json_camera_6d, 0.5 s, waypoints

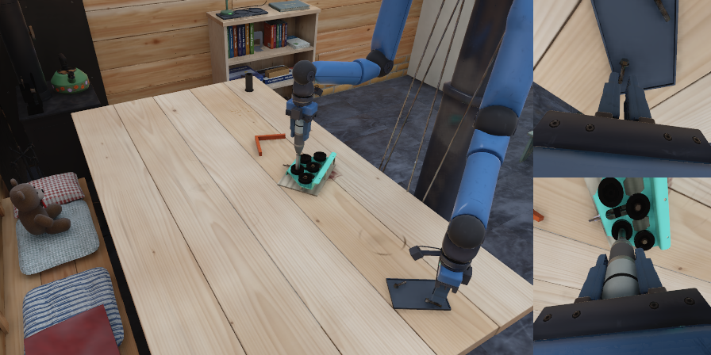R 115 -148 1380, -1 81 59, 86 31 -41, 36. L 440 301 1021, -2 81 59, 42 -53 74, 13. Base. Camera 891, 1 -80 -60
{"right": {"position": [0.115, -0.148, 1.380], "rotation": [0.515, -0.502, 0.695, 0.857, 0.313, -0.410], "gripper": 0.036}, "left": {"position": [0.440, 0.301, 1.021], "rotation": [-0.907, -0.263, 0.330, 0.422, -0.530, 0.736], "gripper": 0.013}, "base": [0.000, 0.000, 0.000]}

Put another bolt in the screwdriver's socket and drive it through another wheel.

{"right": {"position": [0.115, -0.185, 1.354], "rotation": [0.516, -0.505, 0.692, 0.857, 0.313, -0.410], "gripper": 0.000}, "left": {"position": [0.439, 0.321, 1.037], "rotation": [-0.907, -0.262, 0.331, 0.422, -0.531, 0.735], "gripper": 0.013}, "base": [0.000, 0.000, 0.000]}
